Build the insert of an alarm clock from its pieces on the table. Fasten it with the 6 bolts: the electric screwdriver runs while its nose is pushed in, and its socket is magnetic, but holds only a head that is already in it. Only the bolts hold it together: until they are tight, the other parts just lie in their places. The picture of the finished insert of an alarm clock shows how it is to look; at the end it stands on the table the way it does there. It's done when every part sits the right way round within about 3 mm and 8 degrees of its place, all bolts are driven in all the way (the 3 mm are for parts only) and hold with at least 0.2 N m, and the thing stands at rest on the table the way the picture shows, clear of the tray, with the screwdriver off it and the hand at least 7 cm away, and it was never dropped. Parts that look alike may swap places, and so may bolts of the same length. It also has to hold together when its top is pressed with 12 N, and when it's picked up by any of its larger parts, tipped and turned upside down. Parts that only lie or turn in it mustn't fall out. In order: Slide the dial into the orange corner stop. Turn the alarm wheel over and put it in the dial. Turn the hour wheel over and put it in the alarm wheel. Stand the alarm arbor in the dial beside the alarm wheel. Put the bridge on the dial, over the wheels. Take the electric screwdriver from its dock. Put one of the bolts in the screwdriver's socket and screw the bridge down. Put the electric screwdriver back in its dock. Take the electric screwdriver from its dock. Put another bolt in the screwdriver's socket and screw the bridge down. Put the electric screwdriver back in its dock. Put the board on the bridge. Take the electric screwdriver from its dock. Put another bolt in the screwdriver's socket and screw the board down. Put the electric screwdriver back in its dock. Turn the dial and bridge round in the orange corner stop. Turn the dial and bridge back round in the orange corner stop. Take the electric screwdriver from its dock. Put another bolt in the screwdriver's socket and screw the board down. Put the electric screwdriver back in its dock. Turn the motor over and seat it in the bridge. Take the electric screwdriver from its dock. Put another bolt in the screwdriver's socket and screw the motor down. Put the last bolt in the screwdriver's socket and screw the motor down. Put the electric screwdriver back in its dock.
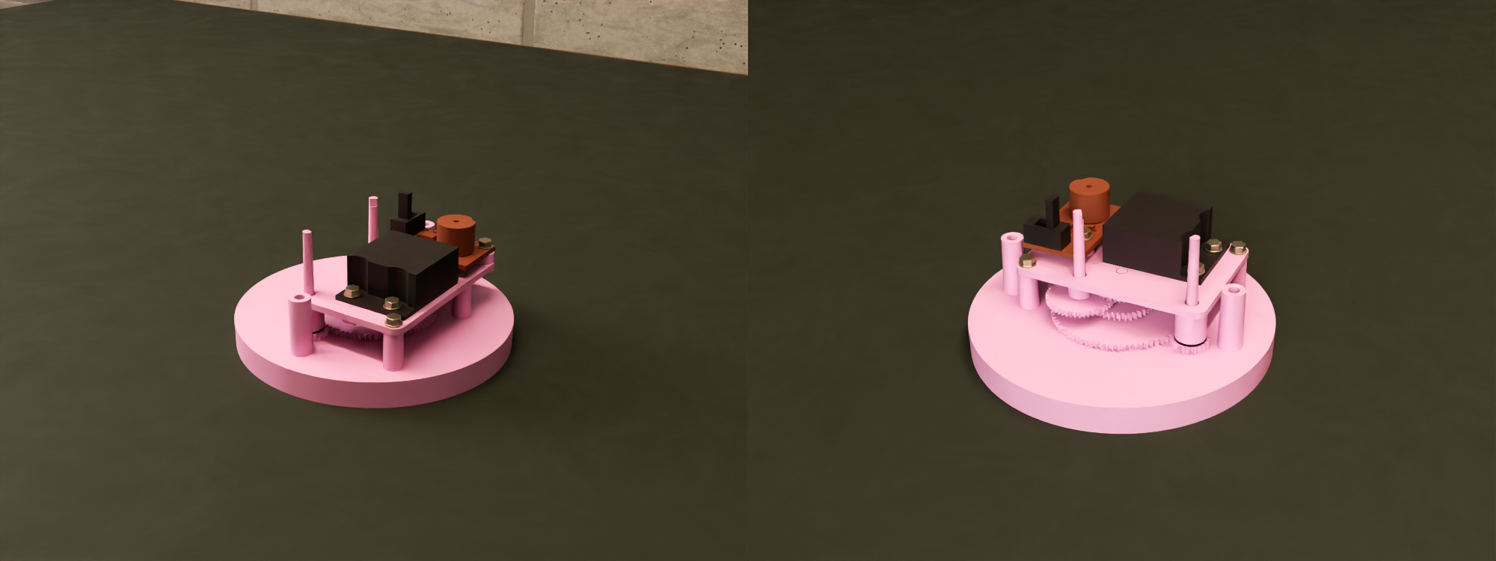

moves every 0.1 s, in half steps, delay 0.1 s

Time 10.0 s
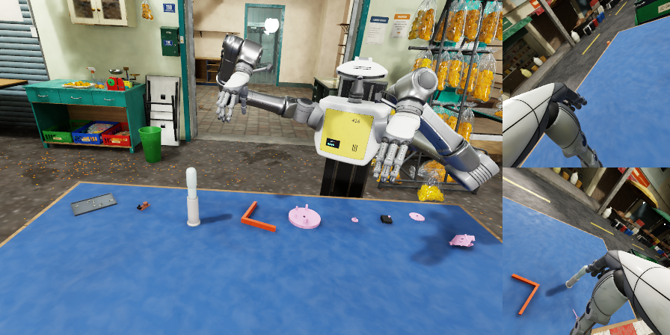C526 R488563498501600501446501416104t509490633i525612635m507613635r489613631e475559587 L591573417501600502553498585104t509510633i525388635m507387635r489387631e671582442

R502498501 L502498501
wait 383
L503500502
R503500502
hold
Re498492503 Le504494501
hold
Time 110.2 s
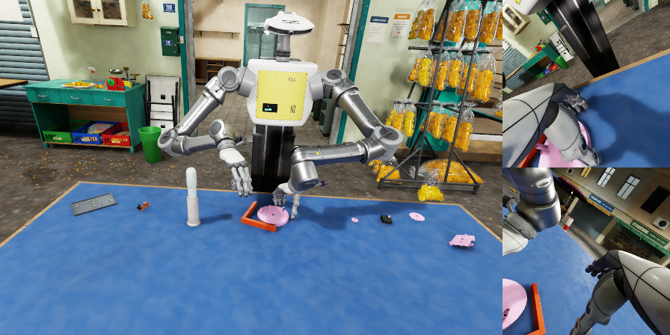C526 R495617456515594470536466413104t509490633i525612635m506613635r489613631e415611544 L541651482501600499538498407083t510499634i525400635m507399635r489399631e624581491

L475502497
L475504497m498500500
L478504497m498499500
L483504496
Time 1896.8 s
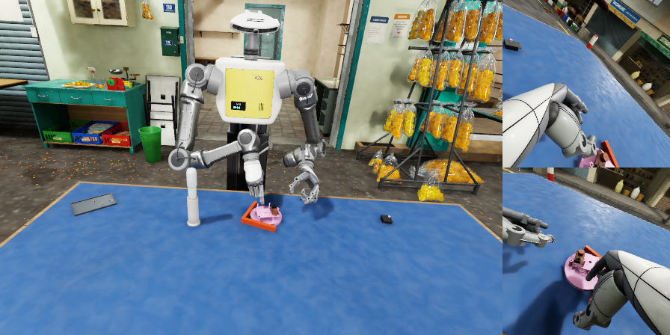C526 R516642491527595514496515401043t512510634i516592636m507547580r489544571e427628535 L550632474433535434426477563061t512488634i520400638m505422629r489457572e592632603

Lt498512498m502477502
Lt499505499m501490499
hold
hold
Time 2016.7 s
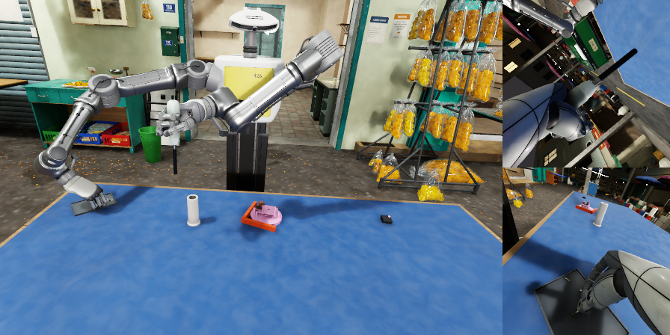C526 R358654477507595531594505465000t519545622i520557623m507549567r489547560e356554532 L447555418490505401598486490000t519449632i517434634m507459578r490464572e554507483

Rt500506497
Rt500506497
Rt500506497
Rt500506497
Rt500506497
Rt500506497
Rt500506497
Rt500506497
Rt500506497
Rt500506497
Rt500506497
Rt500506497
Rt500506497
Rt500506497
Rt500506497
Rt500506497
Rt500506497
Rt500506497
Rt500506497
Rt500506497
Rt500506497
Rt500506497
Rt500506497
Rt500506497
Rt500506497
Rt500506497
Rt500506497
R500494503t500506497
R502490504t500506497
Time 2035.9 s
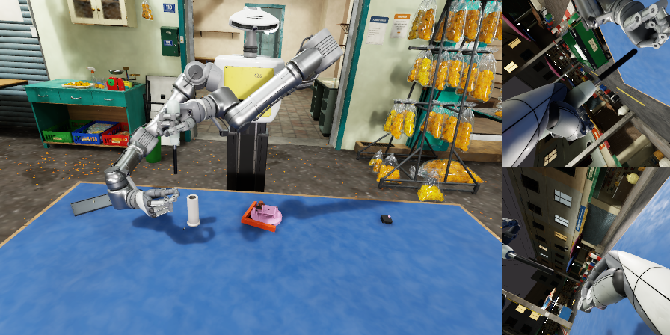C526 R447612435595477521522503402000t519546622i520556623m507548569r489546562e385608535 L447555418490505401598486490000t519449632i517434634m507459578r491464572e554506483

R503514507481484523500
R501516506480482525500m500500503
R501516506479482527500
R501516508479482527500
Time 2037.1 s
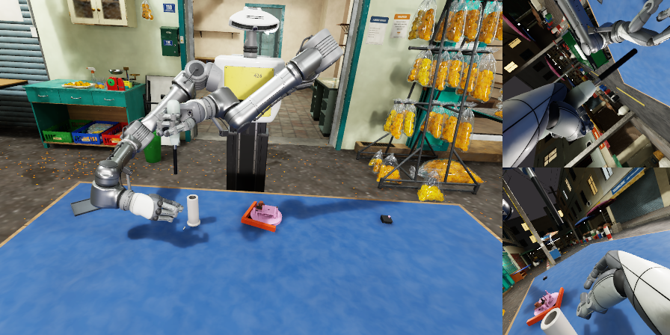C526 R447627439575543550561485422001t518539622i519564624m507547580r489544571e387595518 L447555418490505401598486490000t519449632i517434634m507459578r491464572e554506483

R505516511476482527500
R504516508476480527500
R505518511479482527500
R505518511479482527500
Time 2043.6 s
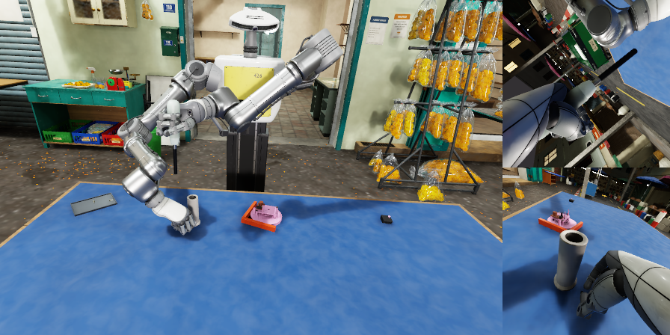C526 R446653447507595531594504467000t518539622i519563624m507547580r489544571e386593518 L447555418490505401598486490000t519449632i517434634m507459578r491464572e554506483

R503504502
R502502504
hold
hold
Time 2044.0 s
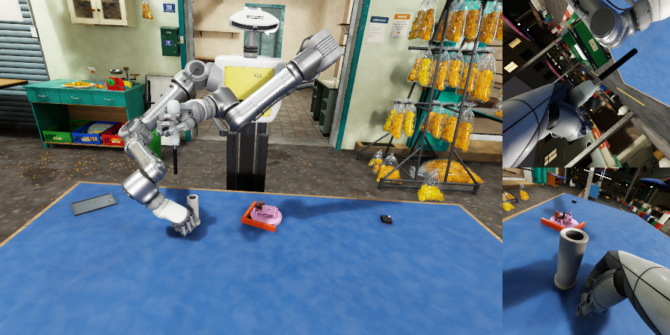C526 R446654447506595531595504468000t518539622i519563623m507547580r489544571e386593517 L447555418490505401598486490000t519449632i517434634m507459578r491464572e554506483

Ri500500501
hold
hold
hold
Ri499501501
hold
hold
hold
hold
hold
hold
Ri499501502
hold
Ri499502502
hold
hold
Ri499502501
hold
hold
Ri499502501
hold
hold
hold
Ri499503501
hold
hold
hold
Ri499502502
hold
hold
hold
hold
hold
Ri499503502
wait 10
R499500504
R499502504
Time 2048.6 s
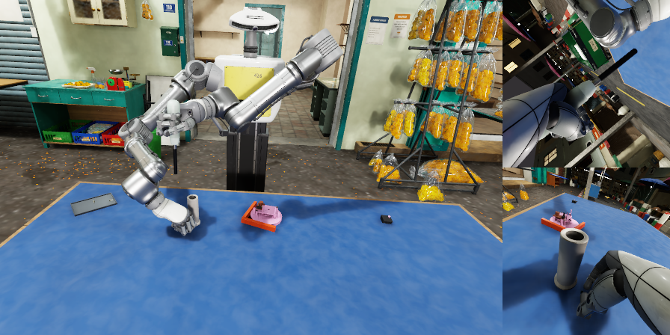C526 R446654447506595531595504468000t518539622i519563624m507547580r489544571e386593517 L447555418490505401598486490000t519449632i517434634m507459578r491464572e554506483

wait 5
Ri499502501
hold
hold
Ri500500501
Ri500499500
R499504504t500503499i501496498m500500498r500500499
Rt500505498i501494497m500500496r500500497
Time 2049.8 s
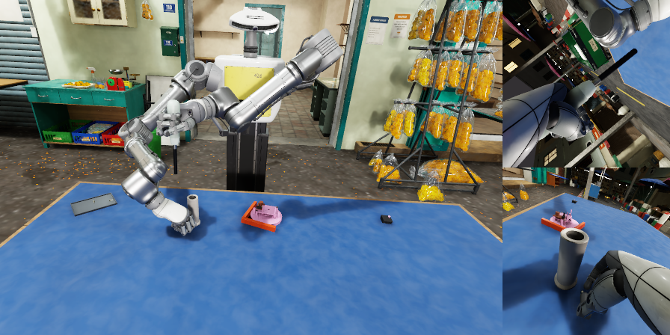C526 R446654447506595531595504468000t518539622i519563624m507547580r489544571e386593517 L447555418490505401598486490000t519449632i517434634m507459578r491464572e553506483

Rt500505499
Rm500500497r500500497
Rt500502500i500498500m500500497r500500497
Rt500502500m500500497r500500497
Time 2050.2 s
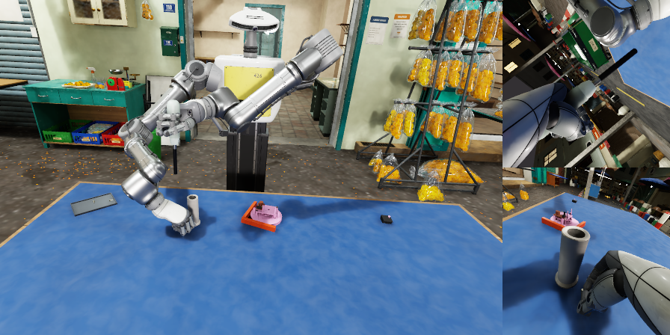C526 R446655447506595531595504468000t519543621i520558621m507547576r489544568e386593517 L447555418490505401598486489000t519449632i517434634m507459578r491464572e553506483

Rt500502500i500498500m500500497r500500497
Rt500502500i500498500m500500497r500501497
Rt500503500m500500497r500501497
Rt500503499i500498499m500500497r500501497
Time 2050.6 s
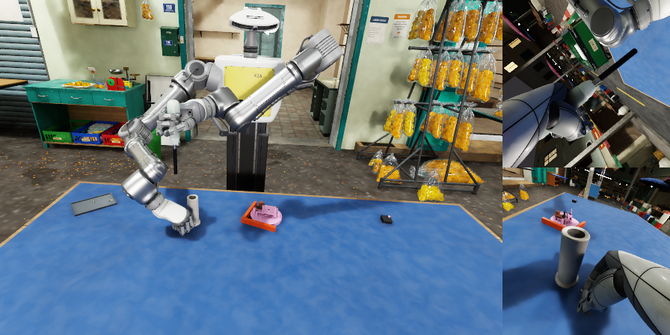C526 R446655447506595531595504468000t519544621i520557622m507547572r489544564e386593517 L447555418490505401598486490000t519449632i517434634m507459578r491464572e554506483

Ri500497499m500500497
Rt500503499m500501497r500501498
hold
Rr499502499
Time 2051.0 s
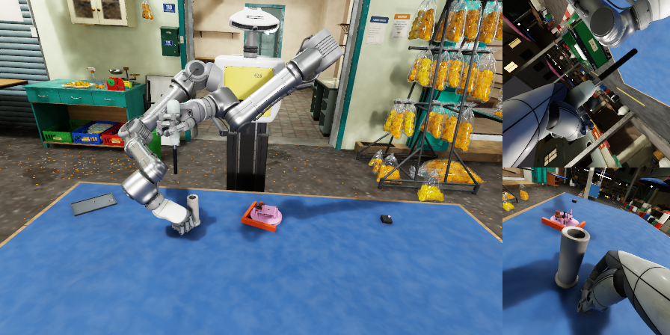C526 R446655447506595531595504468000t519544621i520556622m507548569r489545561e386593517 L447555418490505401598486490000t519449632i517434634m507459578r491464572e554506483

Rt500504499
Rt500504499
Rt500504499
Rt500503499
R503500502
R503498502
Rt500504499
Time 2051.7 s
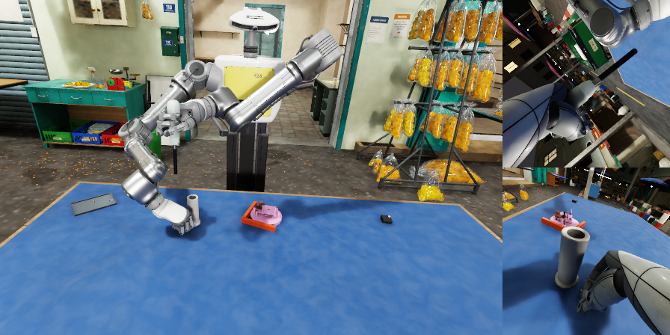C526 R446655447506595531595504468000t519544621i520556622m507548568r488547560e386593517 L447555418490505401598486490000t519449632i517434634m507459578r491464572e554506483

Rt500504499
R500496503t500504499
R500494503t500504499i501497499
Rt500504499i501496499
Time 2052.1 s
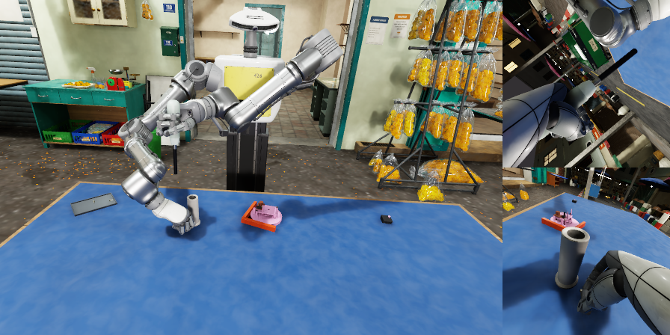C526 R446654447506595531595504468000t519544622i520557622m507548568r488547560e386593517 L447555418490505401598486490000t519449632i517434634m507459578r491464572e554506483

R503496502
Rt500505498i500495498
Rt500505498
Rt500505498
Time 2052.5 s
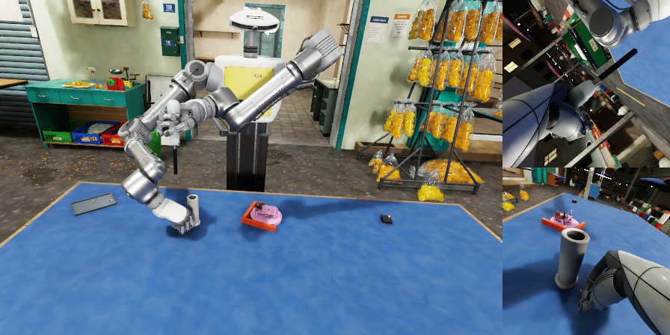C526 R446654447506595531595504468000t519544622i520556623m507548568r488547560e386593517 L447555418490505401598486490000t519449632i517434634m507459578r491464572e554506483

Rt500505498i501496498
Rt500505498
Rt500505498
Rt500505498
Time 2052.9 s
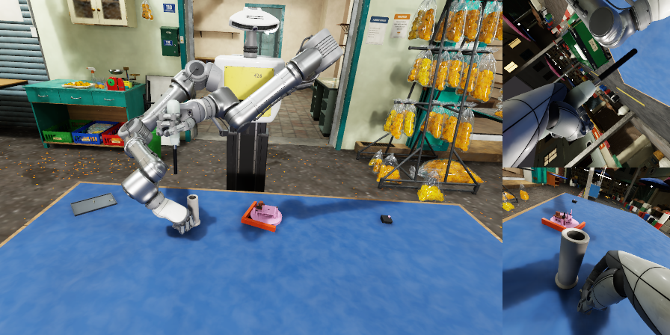C526 R446654447506595531595504468000t519544622i520556623m507548568r488547560e386593517 L447555418490505401598486490000t519449632i517434634m507459578r491464572e554506483

Rt500505498
Rt500505498
Rt500505498
Rt500505498
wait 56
R500494503
R502490504
R503482502501502498500
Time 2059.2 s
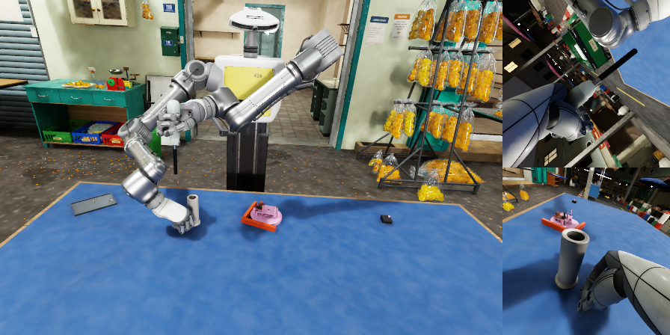C526 R446654447506595531595504468000t519544622i520556623m507548568r488547560e386593517 L447555418490505401598486490000t519449632i517434634m507459578r491464572e554506483

R504478498505504496500
R502474494511508488500
R500470493515514481500
R499468492518518478500
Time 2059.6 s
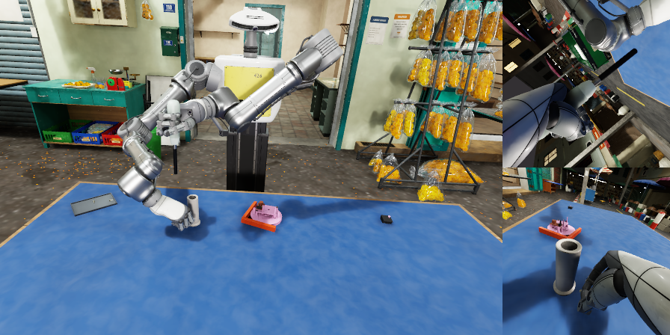C526 R446649446514592536593500464000t519544622i520556623m507548568r488547560e386592517 L447555418490505401598486490000t519449632i517434634m507459578r491464572e554506483

R498468489522518476500
R498470489522518476500
R498470489522518476500
R497470490522520476500
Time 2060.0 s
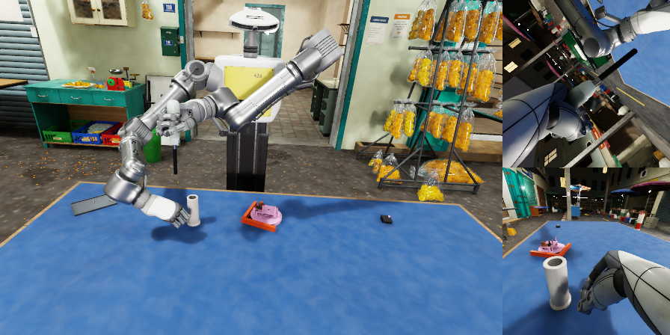C526 R446643444534582546587491451000t519544622i520556623m507548568r488547560e387592516 L447555418490505401598486490000t519449632i517434634m507459578r491464572e554506483

R500470490523520474500
R501472491523518474500
R501474491522518476500
R500474493522520476500
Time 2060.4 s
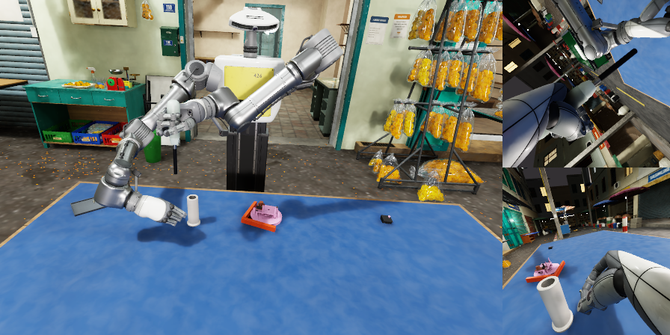C526 R447636441555565552576485437000t519544622i520556623m507548568r488547560e388593515 L447555418490505401598486490000t519449632i517434634m507459578r491464572e554506483

R501472496522520476500
R500472493520520475500
R500474493520518475500
R500474493523518474500
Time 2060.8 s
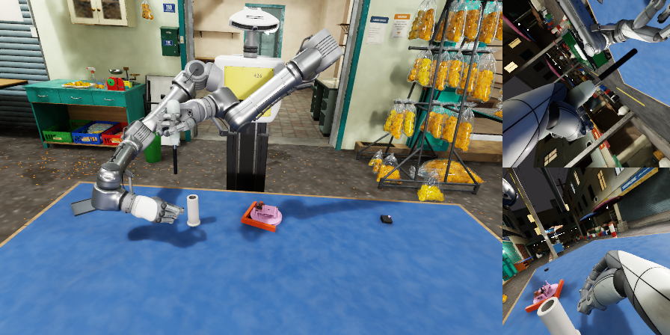C526 R447630439573544552563483424000t519544622i520556623m507548568r488547560e389595517 L447555418490505401598486489000t519449632i517434634m507459578r491464572e554506483

R500474493523520474500
R501476496522520476500
R501474496522518476500e497512515
R502474494523520474500
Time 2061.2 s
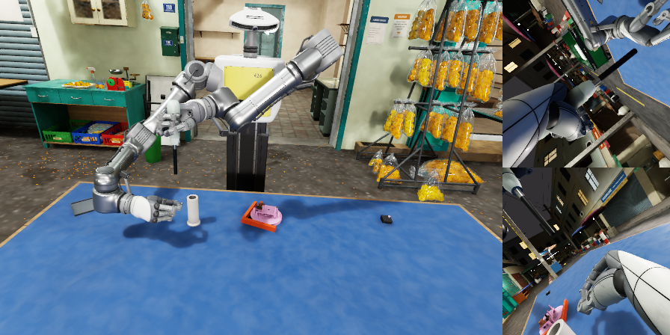C526 R447624437586521546549487414000t519544622i520556623m507548568r488547560e388599521 L447555418490505401598486489000t519449632i517434634m507459578r491464572e554506483

R502472494521520473500
R503472495520520475500t502505498
R503470495522520476500t502505498
R502472497522518476500t502505498
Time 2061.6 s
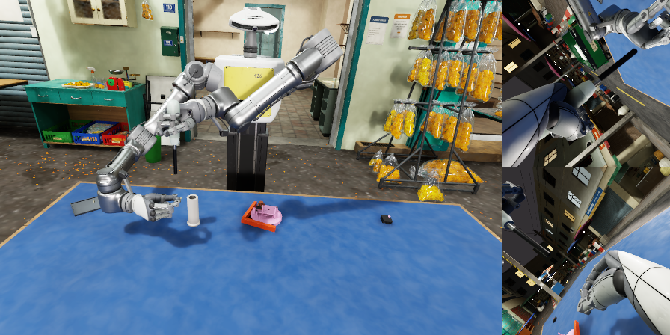C526 R448618435594498534534494406000t519544622i520556623m507548568r488547560e387603526 L447555418490505401598486489000t519449632i517434634m507459578r491464572e554506483

R502474497522518476500t502505498
R502480497518516478500t502505498
R501484498511512484500t502505498
R502490501507508490500t502505498
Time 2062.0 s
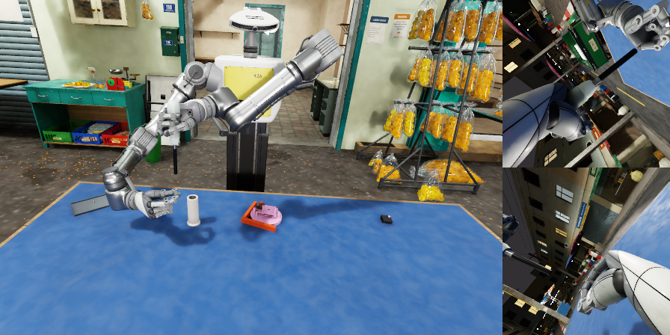C526 R448612433595478521522503403000t519544622i520556623m507548568r488547560e386607533 L447555418490505401598486489000t519449632i517434634m507459578r491464572e554506483

R505494503t502505498
R504496505t502505498
Rt502505498
Rt502505498
Rt502505498
